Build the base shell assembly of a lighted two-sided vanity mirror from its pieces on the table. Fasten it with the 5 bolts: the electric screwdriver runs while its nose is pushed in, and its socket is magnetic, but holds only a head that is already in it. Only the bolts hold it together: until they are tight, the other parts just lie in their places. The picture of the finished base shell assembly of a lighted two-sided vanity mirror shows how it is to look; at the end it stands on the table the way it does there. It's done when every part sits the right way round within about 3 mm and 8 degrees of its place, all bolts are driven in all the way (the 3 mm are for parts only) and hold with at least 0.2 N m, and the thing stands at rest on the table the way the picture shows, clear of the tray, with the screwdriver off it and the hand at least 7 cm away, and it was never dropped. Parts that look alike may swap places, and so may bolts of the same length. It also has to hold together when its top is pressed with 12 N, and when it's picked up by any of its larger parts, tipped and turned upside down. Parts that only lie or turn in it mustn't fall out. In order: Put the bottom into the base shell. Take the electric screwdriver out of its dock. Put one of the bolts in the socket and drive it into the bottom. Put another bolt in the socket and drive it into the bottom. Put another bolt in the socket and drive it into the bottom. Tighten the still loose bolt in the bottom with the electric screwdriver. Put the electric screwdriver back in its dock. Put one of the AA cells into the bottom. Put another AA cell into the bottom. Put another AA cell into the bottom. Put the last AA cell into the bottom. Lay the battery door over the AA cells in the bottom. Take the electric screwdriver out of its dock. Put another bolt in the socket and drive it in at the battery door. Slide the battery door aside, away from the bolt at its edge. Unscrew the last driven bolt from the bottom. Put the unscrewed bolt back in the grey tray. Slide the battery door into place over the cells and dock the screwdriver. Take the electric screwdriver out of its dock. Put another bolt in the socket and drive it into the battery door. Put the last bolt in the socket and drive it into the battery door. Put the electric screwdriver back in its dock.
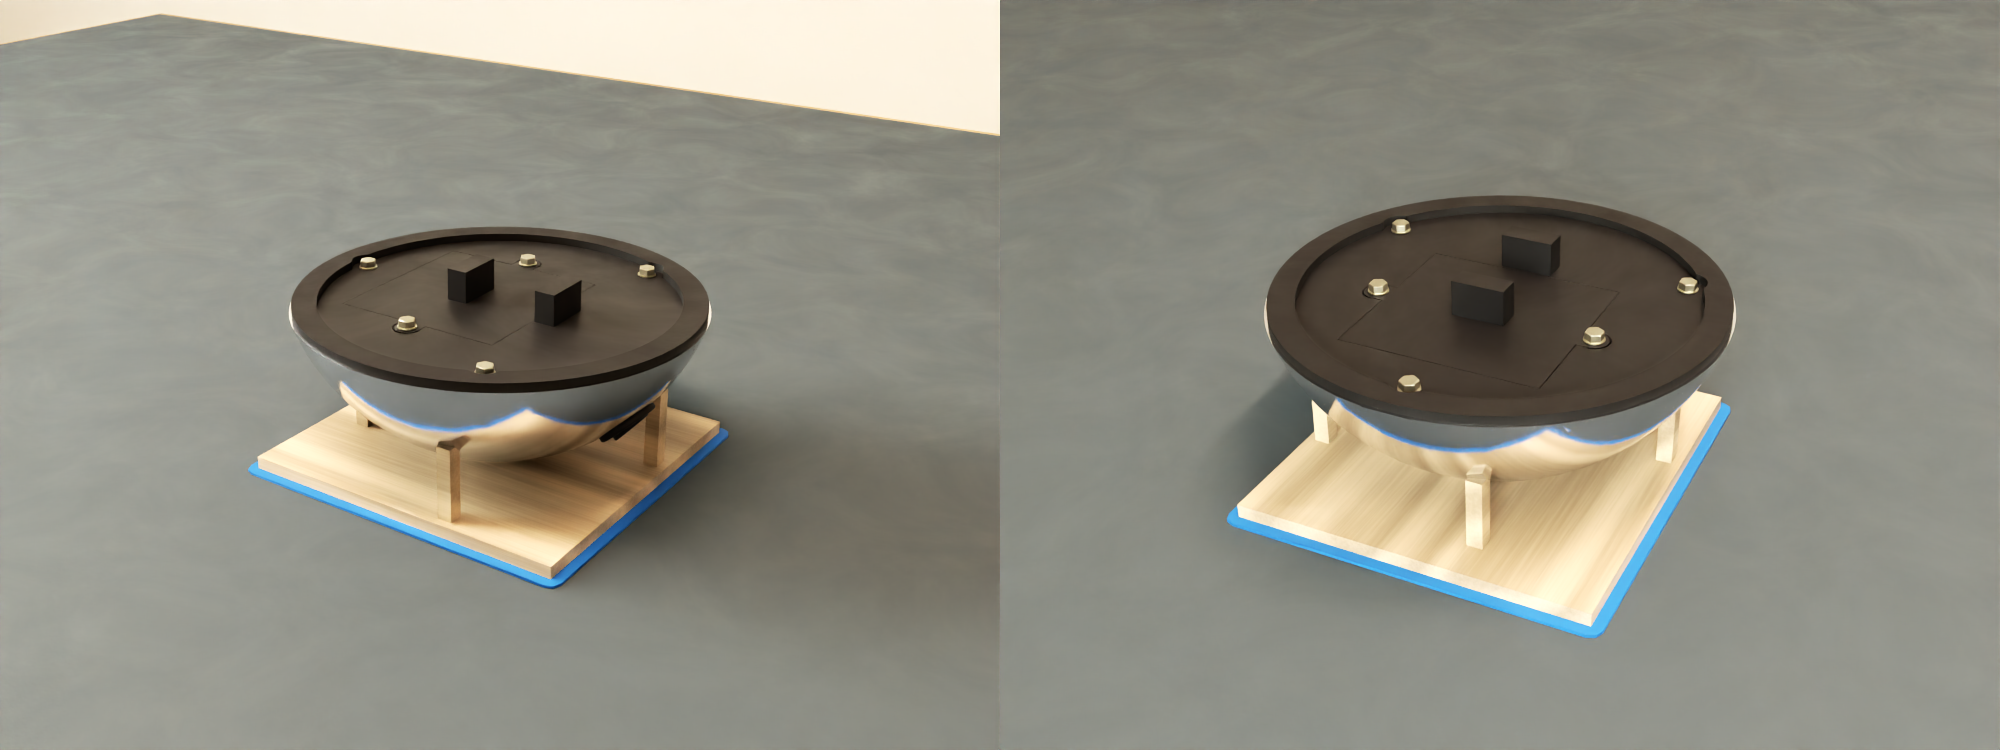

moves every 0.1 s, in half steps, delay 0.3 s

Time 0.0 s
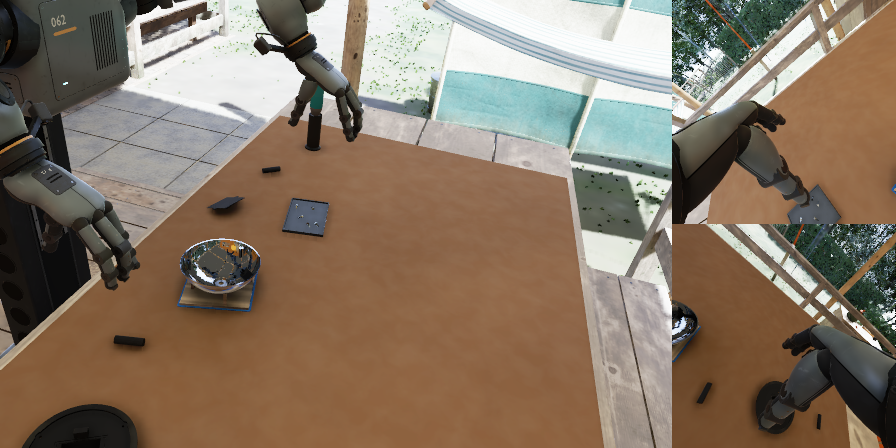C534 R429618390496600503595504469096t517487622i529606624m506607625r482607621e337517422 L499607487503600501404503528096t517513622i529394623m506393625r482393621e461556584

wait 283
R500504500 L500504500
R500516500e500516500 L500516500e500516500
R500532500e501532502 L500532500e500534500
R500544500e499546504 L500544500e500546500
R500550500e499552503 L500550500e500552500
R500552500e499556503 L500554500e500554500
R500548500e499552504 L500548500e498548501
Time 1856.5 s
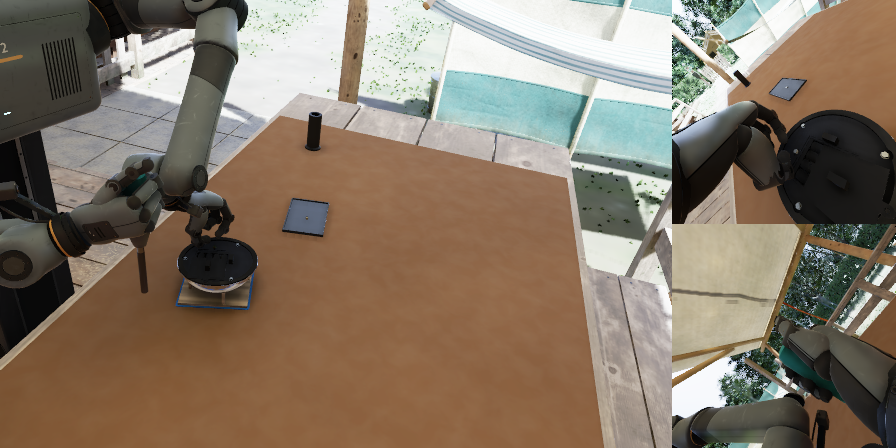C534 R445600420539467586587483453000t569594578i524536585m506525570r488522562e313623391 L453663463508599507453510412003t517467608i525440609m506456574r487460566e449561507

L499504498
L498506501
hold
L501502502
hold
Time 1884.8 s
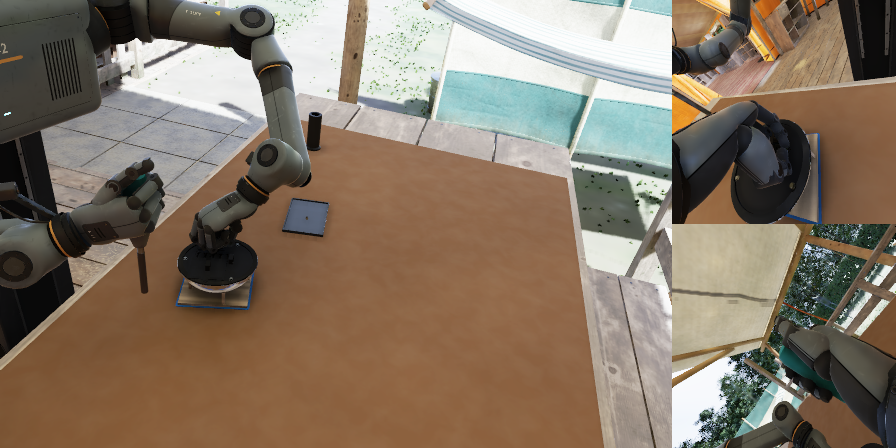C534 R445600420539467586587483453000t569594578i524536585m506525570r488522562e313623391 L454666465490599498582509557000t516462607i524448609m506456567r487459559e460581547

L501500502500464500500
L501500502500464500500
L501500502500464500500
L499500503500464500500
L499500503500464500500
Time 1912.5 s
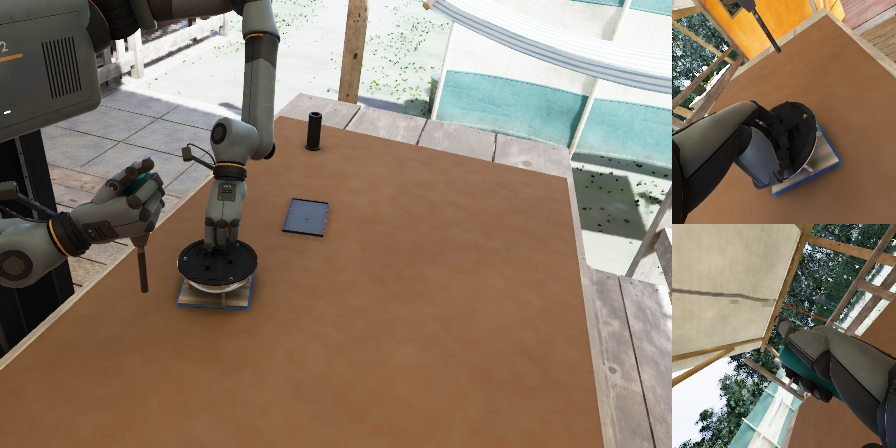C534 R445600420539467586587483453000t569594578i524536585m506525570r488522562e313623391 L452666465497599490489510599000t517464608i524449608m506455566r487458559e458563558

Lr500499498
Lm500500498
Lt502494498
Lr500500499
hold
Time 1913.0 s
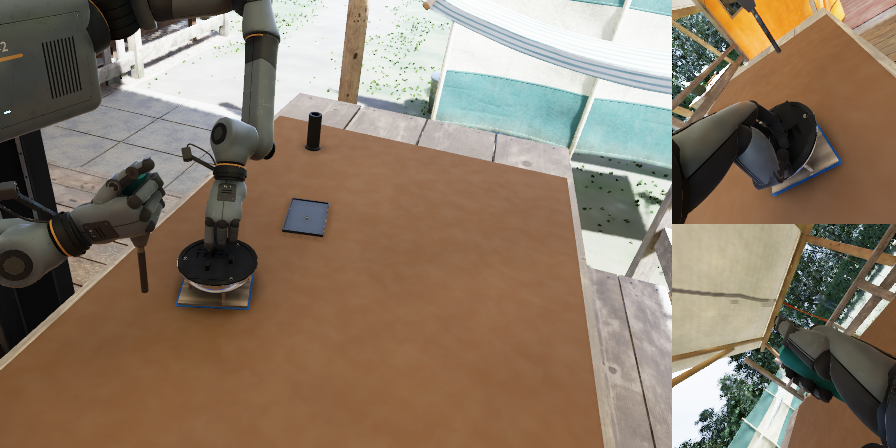C534 R445600420539467586587483454000t569594578i524536585m506525570r488522562e313623391 L452666465497599490488510599000t517464607i524449608m506455565r486457558e458563557

hold
hold
hold
hold
hold
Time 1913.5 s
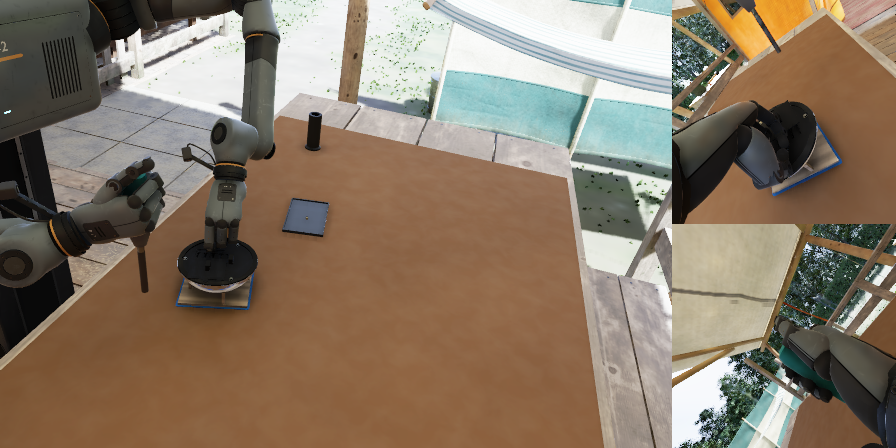C534 R445600420539467586587483454000t569594578i524536585m506525570r488522562e313623391 L452666465497599490488510599000t517464608i524448608m506455564r486457557e458563558

hold
hold
Lt502494497i500502499
Lt501496498i500501499
Lt500499500i500501500
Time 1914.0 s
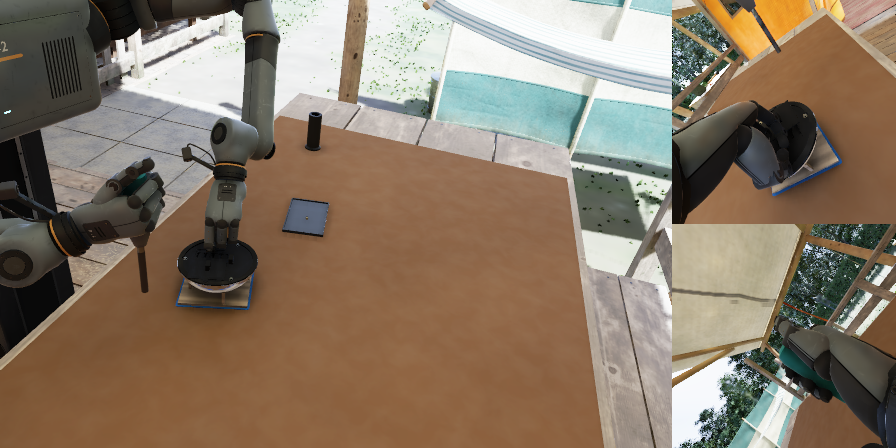C534 R445600420539467586587483454000t569594578i524536585m506525570r488522562e313623391 L452666465497599490489509599000t517464608i524448608m506455564r486457556e458563557

Lt500501500i500499500
Lt500502500i500498500
L501500497t500502500i500497500
Lt500502500i500496500
L501500502t501503500i501496500
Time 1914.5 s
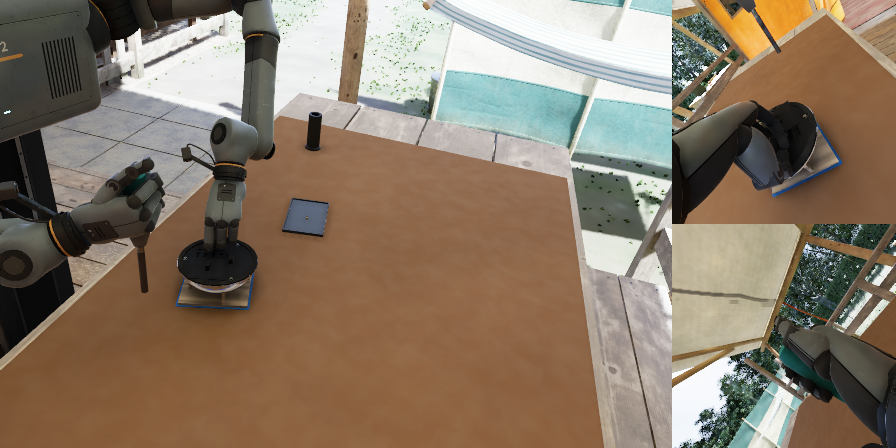C534 R445600420540467586587483453000t569594578i524536585m506525570r488522562e313623391 L452666464497599490489510599000t516466608i524448608m506455564r486457556e458563557

Lt501503500
Lt501501500i501496501m500501503r500501502
R501498502 Lt500499500m500500506r500502506
Lt500498500m500500506r500503507
Li500499500m500500506r500501506
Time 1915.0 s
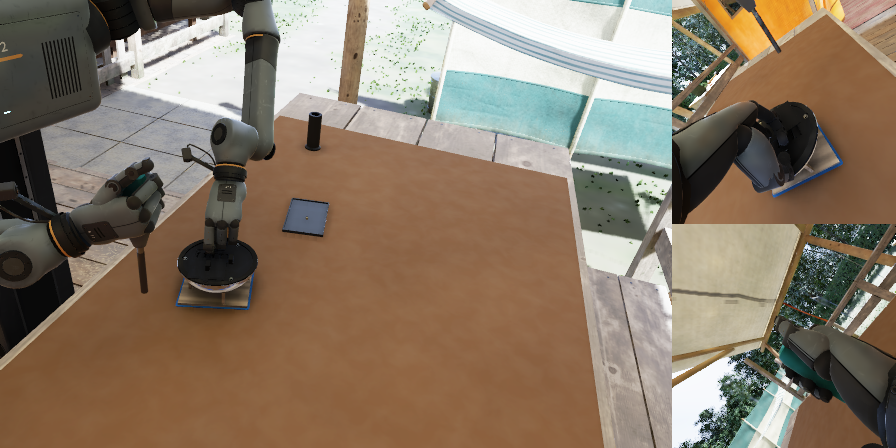C534 R445600420540467586587483453000t569594578i524536585m506525570r488522562e313623391 L452666464497599490489510599004t517469608i525443608m506455564r486457557e458563557

L500498500i500499500m500500505r500500504
L500494500r500500503
R498498501 L498490501m500500502r500500502
L498488501
L498490501500504500500m500500501
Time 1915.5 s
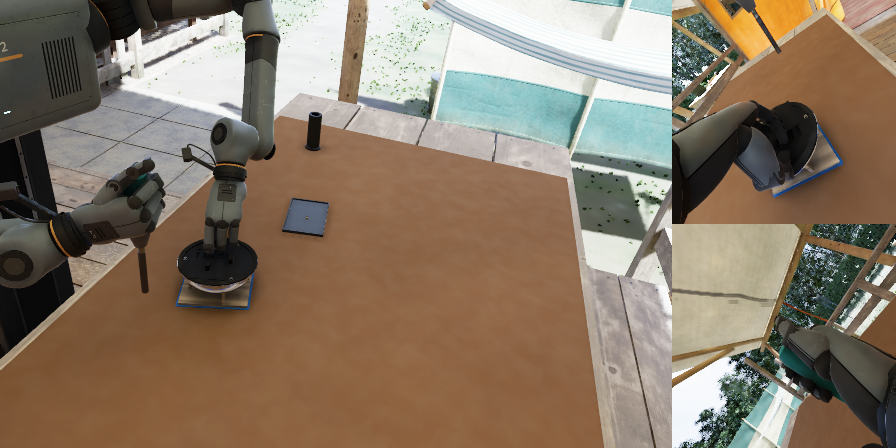C534 R445600420540467586587483453000t569594578i524536585m506525570r488522562e314623391 L453666464497599490489510599003t517468608i525440609m506456573r487460565e458563557

L497494499502520499500
L500498500502532499500
L503500501500536500500
L501500502498536501500
L497498499498536501500
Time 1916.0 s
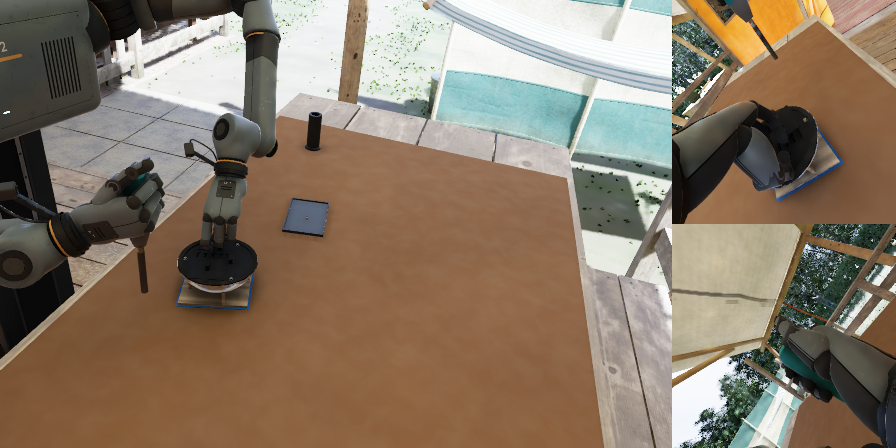C534 R445600420539467586587483453000t569594578i524536585m506525570r488522562e313623391 L452664464497600491502509600003t517468608i525440609m506456575r487460566e458567561

L497498499500536500500
R497498499 L499500496500538500500
L499500498500536500500
L497500499500536500500
R501498502 L498498501500536500500
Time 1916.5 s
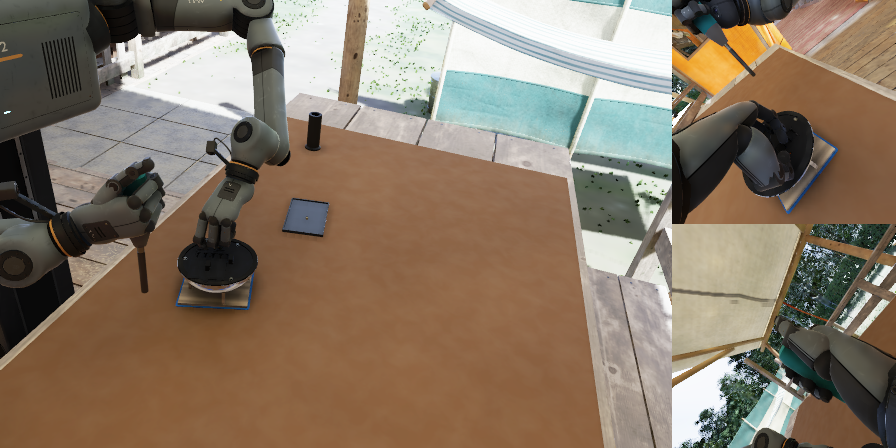C534 R445600420540467586587483453000t569594578i524536585m506525570r488522562e313623391 L453663465494600492532509594003t517468608i525440609m506456575r487460566e458576563

L498500501500536500500
L499500498500536500500
L499500498500538500500
L497500499500536500500
L498498501500536500500
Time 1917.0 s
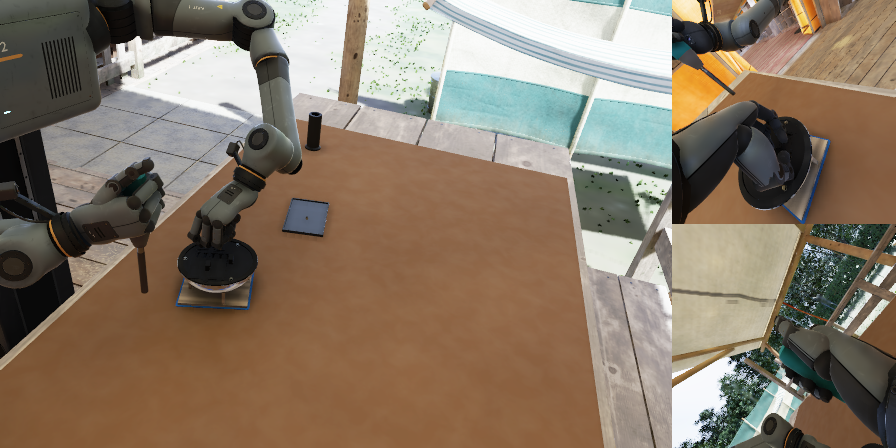C534 R445600420540467586587483453000t569594578i524536585m506525570r488522562e313623391 L454664465492599494562510578003t517468608i525440609m506456575r487460566e459580558

L498498501502536499500
L498500501502536499500
L498502501500536500500
L498500501500536500500
L497498499502536499500
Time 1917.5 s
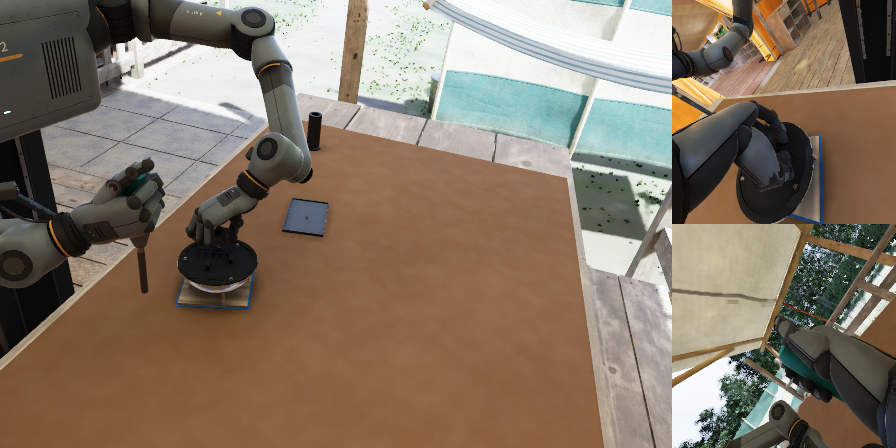C534 R445600420540467586587483453000t569594578i524536585m506525570r488522562e313623391 L454663465490599498585510552003t517468608i525440609m506456575r487460566e460583549

L497500499502536499500
L498500501500536500500
L498500501500538500500
L498498501500538500500
L498498501500536500500
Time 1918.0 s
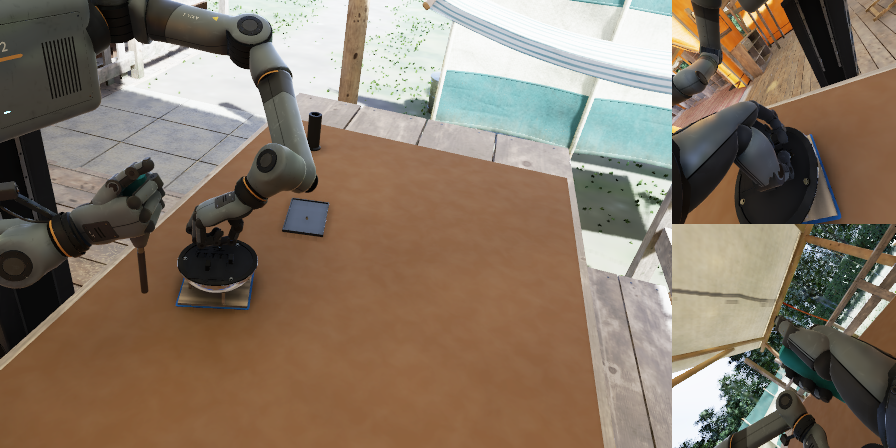C534 R445600420540467586587483453000t569594578i524536585m506525570r488522562e313623391 L455664465490599501597510520003t517468608i525440609m506456575r487460566e460584539

L498500501502536499500
L498500501502536499500
L498500501499536498500
L498498501499536498500
L498500501500536500500
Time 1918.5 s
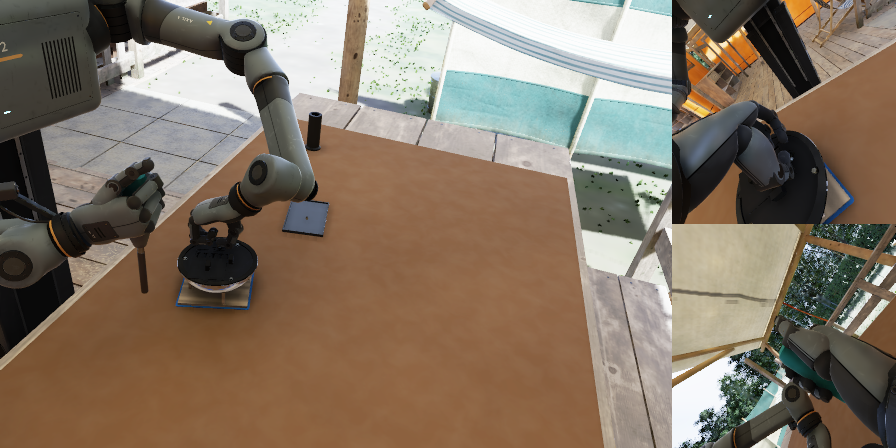C534 R445600420540467586587483453000t569594578i524536585m506525570r488522562e313623391 L455664464491599505598510485003t517468608i525440609m506456575r487460566e459585529

L498500501500536500500
L498500501502538499500
L498498501502536499500
L496498501500536500500
L496498501499536498500
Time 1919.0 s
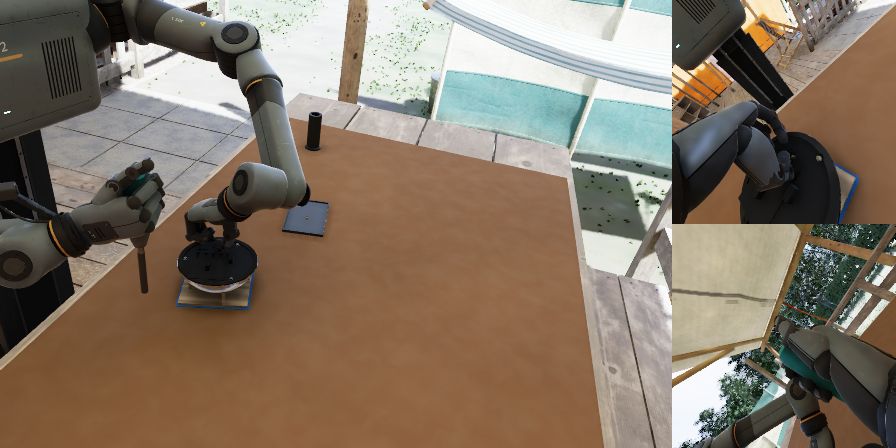C534 R445600420539467586587483453000t569594578i524536585m506525570r488522562e313623391 L456664463493599508586510450003t517468608i525440609m506456575r487460566e456584519

L496500501500536500500
L497500503500536500500
L496500501500536500500
L494498502500536500500
L495498504499536498500
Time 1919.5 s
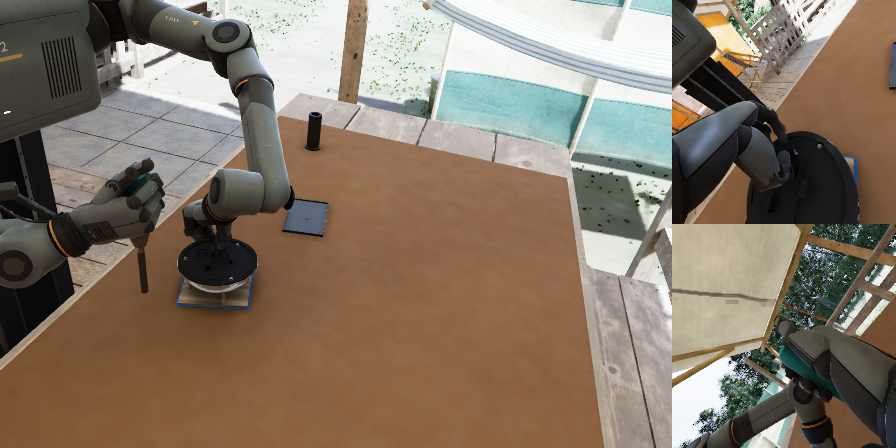C534 R445600420539467586587483453000t569594578i524536585m506525570r488522562e313623391 L455663463496599509564510424003t517468608i525440609m506456575r487460566e454582514

L495498504499538498500
L495498504502536499500e493478486
L495498504502536499500
L498498505500536500500
L498498505500536500500
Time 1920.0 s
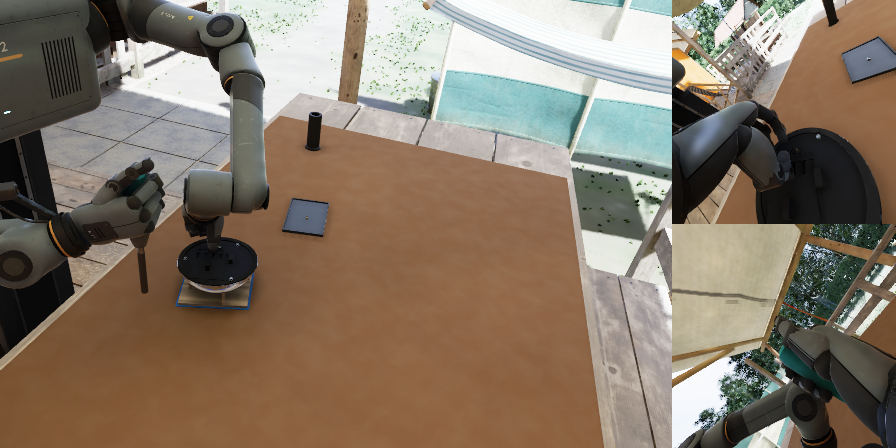C534 R445600420539467586587483453000t569594578i524536585m506525570r488522562e313623391 L454663462500600510537509408003t517468608i525440609m506456575r487460566e453579511

L498498505500536500500
L496498506500538500500
L498498507500538500500
L500498506500536500500
L500498506500536500500
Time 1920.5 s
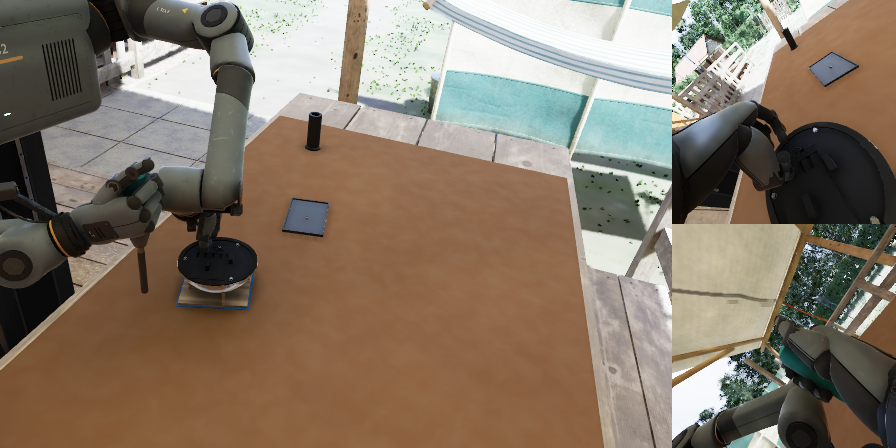C534 R445600420539467586587483453000t569594578i524536585m506525570r488522562e313623391 L453663463503599510503510401003t517468608i525440609m506456575r487460566e452573509

L502498506500536500500
L502500506500536500500
L502500506500536500500
L501498504500530500500
L501498502500516500500
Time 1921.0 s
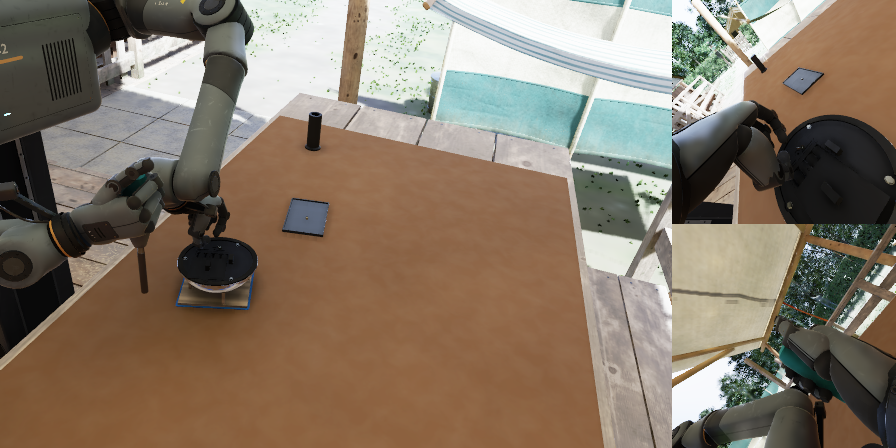C534 R445600420539467586587483453000t569594578i524536585m506525570r488522562e313623391 L453663463506599508469510405003t517468608i525440609m506456575r487460566e452568509

hold
hold
hold
hold
hold
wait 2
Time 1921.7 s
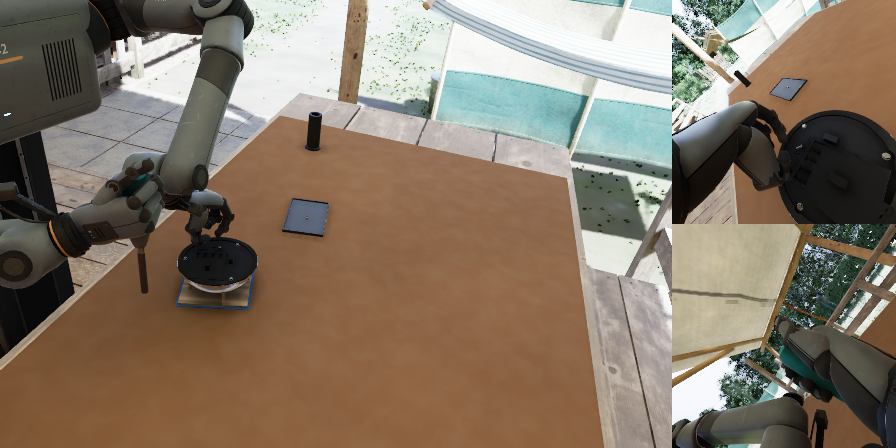C534 R445600420539467586587483453000t569594578i524536585m506525570r488522562e313623391 L453663464507599507453510412003t517468608i525440609m506456575r487460566e451565510

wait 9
L500500500
L502504495499500498500
L505508490
L507508489
L507508491500502500500
L502506495
L500504500
L500504500
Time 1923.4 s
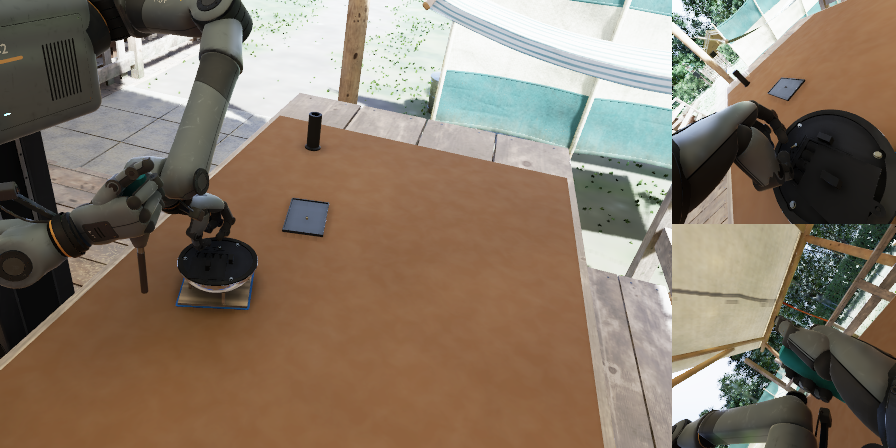C534 R445600420540467586587483453000t569594578i524536585m506525570r488522562e313623391 L454664462508599507453510412003t517468608i525440609m506456575r487460566e451567508

L500504500
hold
hold
hold
hold
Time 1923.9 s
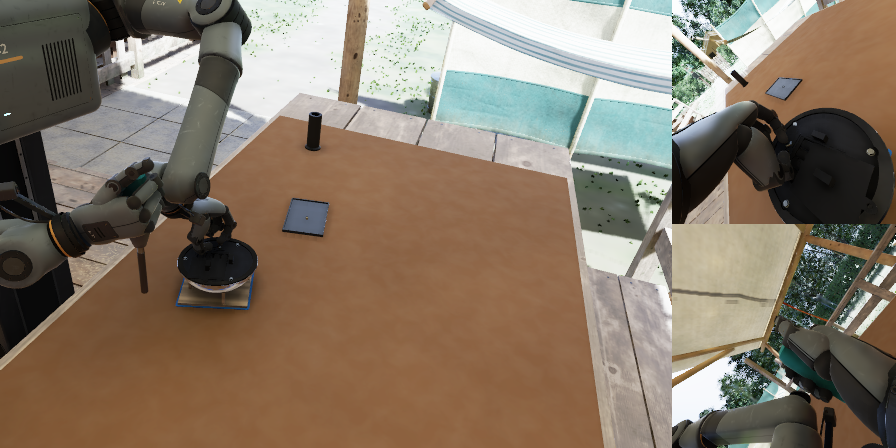C534 R445600420540467586587483453000t569594578i524536585m506525570r488522562e313623391 L454666461508599507453510412003t517468608i525440609m506456575r487460566e451568508

hold
hold
hold
L500502500
hold
L499502503
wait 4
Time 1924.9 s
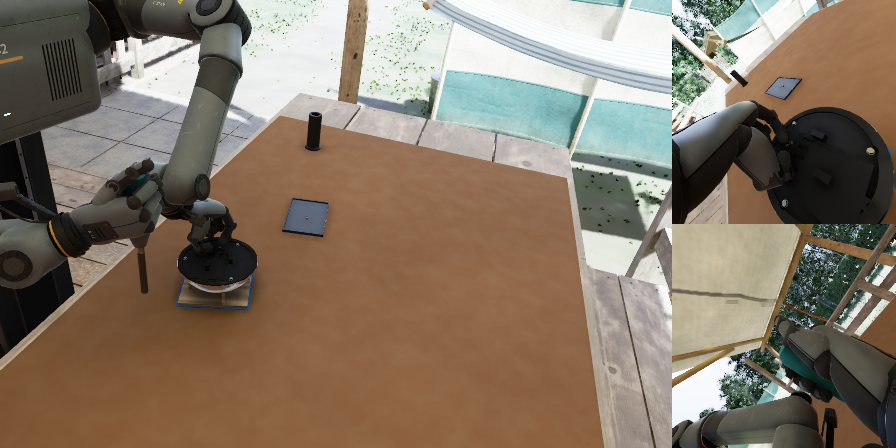C534 R445600420539467586587483453000t569594578i524536585m506525570r488522562e313623391 L454666461508599507453510413003t517468608i525440609m506456575r487460566e451568508

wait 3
Lt500496500i499504500
Lt500495500
Li499505500
Lt500496500i499505500
Lt500497500i499505500
Lt500497500i499504500
Lt500496500
Lt501498499i500502499m500500499
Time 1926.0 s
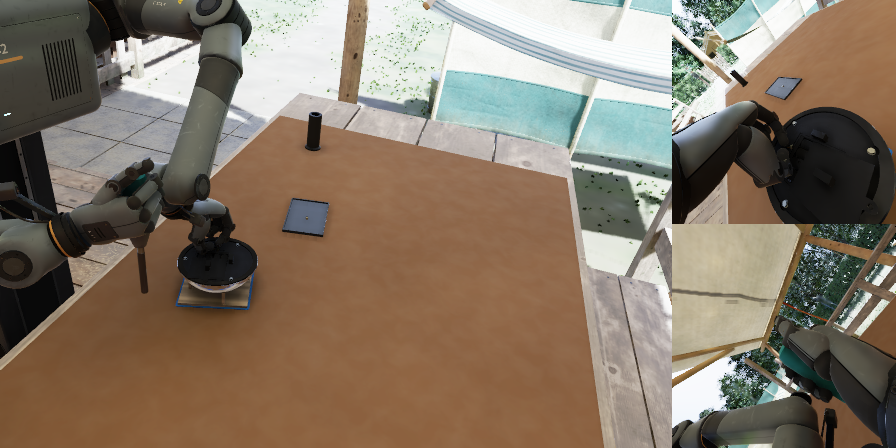C534 R445600420539467586587483453000t569594578i524536585m506525570r488522562e313623391 L454666461508599507453510413000t517463608i525445609m506456575r487460566e451568508

Lt501495497i500505497m500500497r500500497
Li499506497
Lm500500497r500500497
Lm500500497r500500497
Lm500500497r500500497
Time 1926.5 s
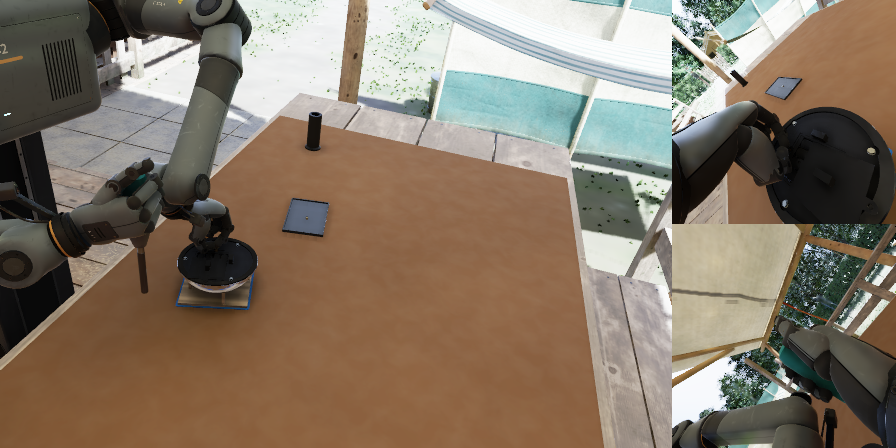C534 R445600420539467586587483453000t569594578i524536585m506525570r488522562e313623391 L454666461508599507453510413000t517460608i524449609m506456574r487460566e451568508

Lm500500497r500500497
Lm500500497r500500497
Lm500500497
Lm500500497r500499498
Lm500500497r500499498
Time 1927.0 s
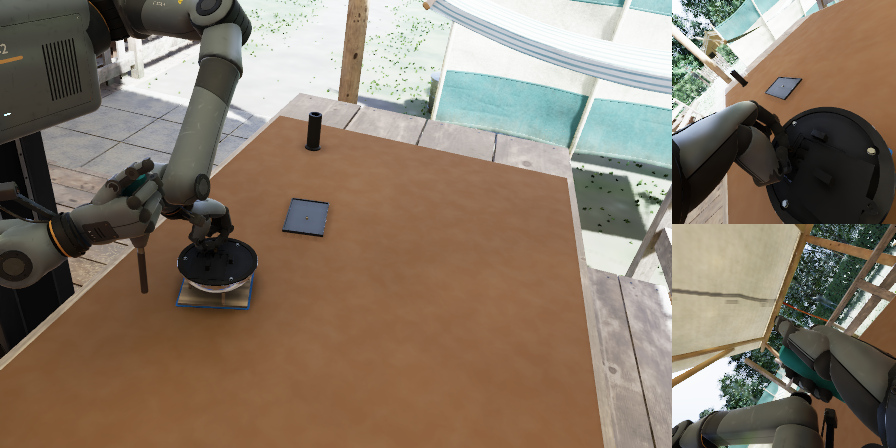C534 R445600420539467586587483453000t569594578i524536585m506525570r488522562e313623391 L454666461508599507453510413000t517460607i524450609m506456569r487460561e451568508

hold
Lm500499498r500499499
Lr500499499
Lr500499499
hold
Lr500499500
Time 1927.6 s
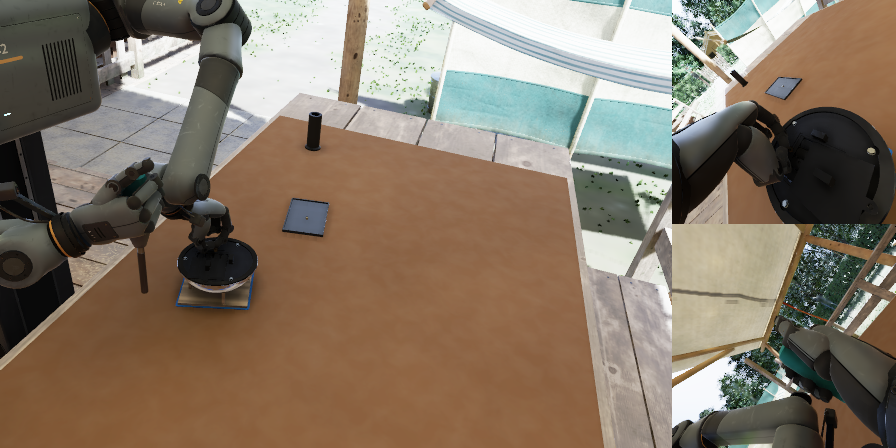C534 R445600420539467586587483453000t569594578i524536585m506525570r488522562e313623391 L454666461508599507453510413000t517460607i524450609m506455563r487458557e451568508

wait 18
Lt502495498i500505497m500501501
L500496500t502489494i499510493m500501502r500501502
L500492500t504482489i499516488
L500488500t505481488i499516487r500500501
L499484503t504485491i499513490
L496484508t505490494i500509493m500500501r500500501
L491488516t504496499i500503498m500501505r500501504
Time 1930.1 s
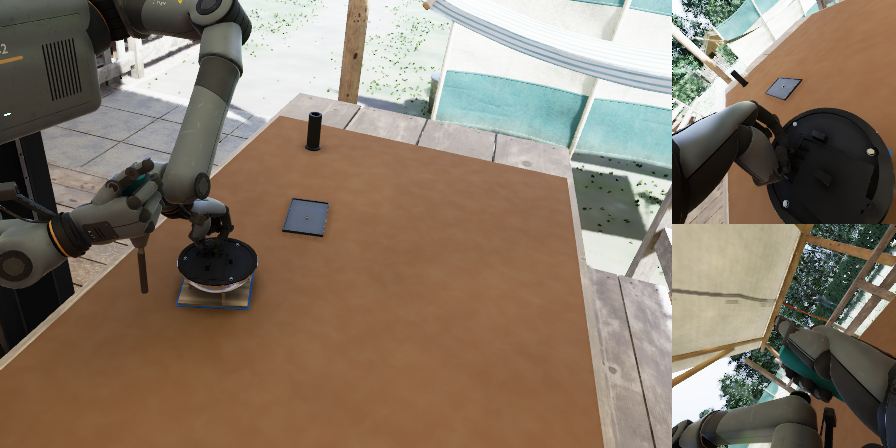C534 R445600420539467586587483453000t569594578i524536585m506525570r488522562e313623391 L454665461508599507453510413000t515457606i524452608m506456565r487458558e451567508

L488492519t503507502i501492501m500501509r500502507
L488494519500498500500t502510502i501489501r500502507
L492496513t502508501m500499505
hold
Li500499500m500500501r500500501
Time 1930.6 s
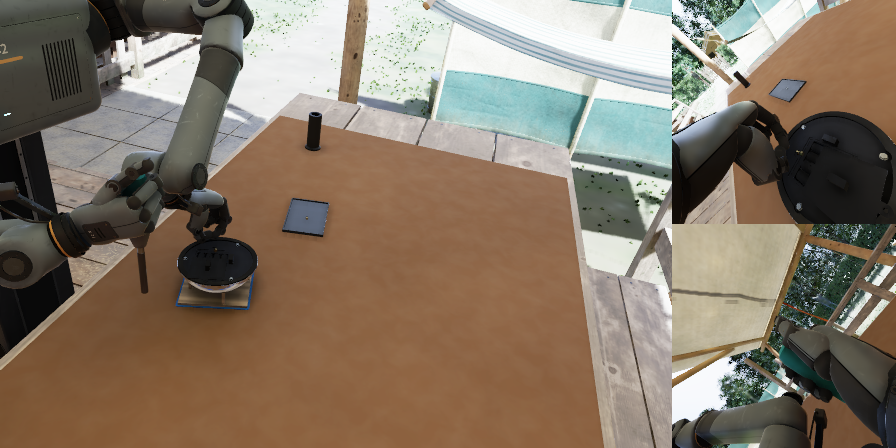C534 R445600420539467586587483453000t569594578i524536585m506525570r488522562e313623391 L453662464508599507453510413000t516458607i524449608m506457570r487459562e451565510

hold
hold
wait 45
L497500499500488500500
L495504493500476500500
L497504491500470500500
